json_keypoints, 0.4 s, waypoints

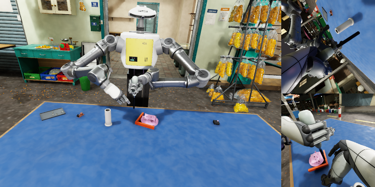R 528 -63 170, -49 44 -75, 77 62 -14, 43, tips 12 10 131, 17 91 132, 7 47 80, -11 43 71. L 597 -2 256, 99 -3 -12, 4 99 10, 0, tips 19 -51 133, 17 -65 134, 7 -41 79, -10 -36 72. Base. Camera 1391 39 628, -90 -1 -43, -3 100 5
{"right": {"points": [586.3, -115.9, 260.8, 503.5, -82.3, 174.7, 552.4, -43.2, 166.1], "thumb": [12.2, 10.1, 131.3], "index": [16.6, 91.5, 132.3], "middle": [6.6, 47.3, 80.4], "ring": [-10.6, 43.2, 71.3]}, "left": {"points": [477.4, 1.5, 270.6, 596.9, 8.2, 257.3, 596.2, -11.7, 255.4], "thumb": [18.8, -51.3, 132.6], "index": [17.3, -65.1, 133.9], "middle": [7.1, -41.0, 79.1], "ring": [-9.8, -36.2, 71.6]}, "base": [0.0, 0.0, 0.000]}

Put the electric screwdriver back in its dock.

{"right": {"points": [580.8, -255.0, 257.2, 522.7, -191.9, 167.5, 584.2, -177.8, 160.1], "thumb": [12.4, 9.6, 131.2], "index": [16.5, 91.8, 132.6], "middle": [6.6, 47.3, 79.8], "ring": [-10.6, 43.2, 70.9]}, "left": {"points": [505.9, -134.6, 287.1, 624.9, -125.4, 270.9, 624.5, -145.3, 269.2], "thumb": [18.8, -53.6, 131.8], "index": [17.4, -63.4, 133.4], "middle": [6.6, -42.7, 74.0], "ring": [-10.1, -40.7, 65.9]}}
